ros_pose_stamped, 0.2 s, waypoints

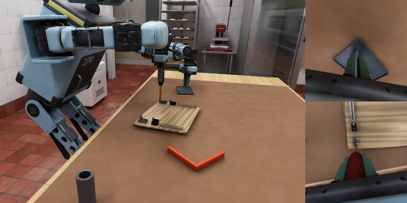R 467 2 144, 0 0 -100, -1 -100 0, 30. L 570 340 28, -5 -6 -100, 75 -66 0, 7. Base. Camera 662 -1072 426, -20 92 -35, 98 22 2
right_pose: {position: {x: 0.4673, y: 0.0021, z: 0.1442}, orientation: {x: 1.000, y: -0.006, z: 0.002, w: 0.001}}
right_gripper: {position: 0.0305}
left_pose: {position: {x: 0.5698, y: 0.3399, z: 0.0284}, orientation: {x: 0.912, y: 0.409, z: -0.037, w: 0.016}}
left_gripper: {position: 0.0072}
base: {forward: 0.0000, left: 0.0000, turn_left: 0.000}

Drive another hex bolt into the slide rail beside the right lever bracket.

right_pose: {position: {x: 0.4673, y: 0.0021, z: 0.1402}, orientation: {x: 1.000, y: -0.005, z: -0.001, w: 0.000}}
right_gripper: {position: 0.0003}
left_pose: {position: {x: 0.5691, y: 0.3392, z: 0.0204}, orientation: {x: 0.912, y: 0.409, z: -0.037, w: 0.016}}
left_gripper: {position: 0.0086}
base: {forward: 0.0000, left: 0.0004, turn_left: 0.000}
